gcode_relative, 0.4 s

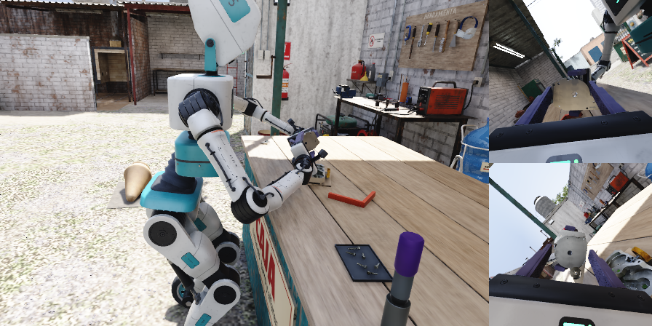R 452 100 153, 24 96 17, 54 1 -84, 86. L 452 121 168, -7 -98 17, -89 -1 -45, 86. Base. Camera 166 -1172 479, 2 95 -31, 100 -2 3

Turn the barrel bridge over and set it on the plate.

T1 G91 G1 X0.6 Y0.7 Z0.5 A0.0 B0.0 C0.0 S63.8
T2 G91 G1 X0.2 Y0.4 Z-0.5 A0.0 B0.0 C0.0 S77.0
